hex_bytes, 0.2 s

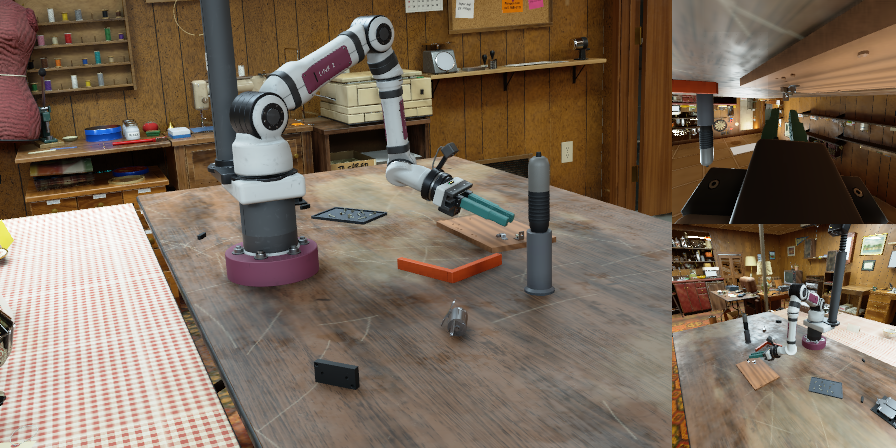R 298 397 1509, 76 34 -56, 61 -6 79, 14. Camera 450, -2 25 97, 100 7 0

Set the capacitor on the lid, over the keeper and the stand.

7076E671D9367A88F852E
